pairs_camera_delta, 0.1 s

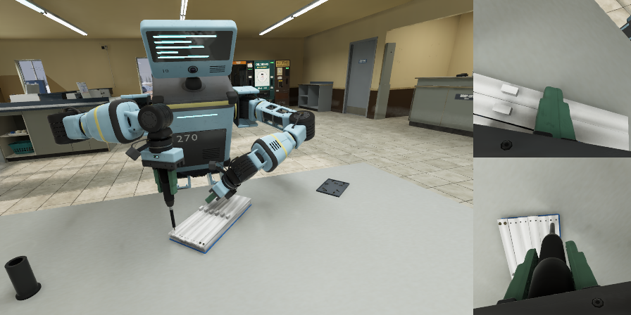R -202 92 676, 5 95 31, -93 -7 36, 34. L -104 159 876, -62 59 52, 42 -30 85, 0. Base. Camera 474, -4 -95 -32

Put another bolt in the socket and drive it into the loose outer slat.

R: position x=-1 y=+2 z=-3 grip=-34 | L: position x=+0 y=+0 z=+0
